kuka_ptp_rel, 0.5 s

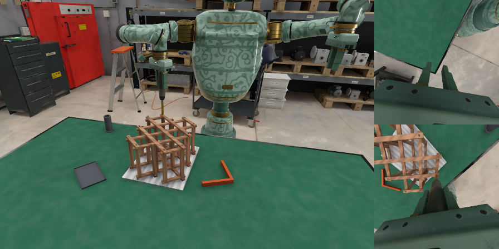R joints 85 78 -80 126 -126 112 -122, 347 -344 323, -2 2 -100, -73 -69 0, 34. L joints 111 58 -91 96 147 -129 -7, 465 335 446, 0 0 -100, -100 5 0, 26. Torso joints 410. Base. Camera 1309 -238 628, -88 1 -47, 0 100 2

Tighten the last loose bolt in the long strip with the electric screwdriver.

R: PTP_REL {A1 0.68, A2 -0.02, A3 0.38, A4 -0.12, A5 0.16, A6 1.12, A7 -0.64}
R: GRIP(24.4)
L: PTP_REL {A1 -0.02, A2 -0.06, A3 -0.01, A4 -0.03, A5 -0.02, A6 0.01, A7 0.01}
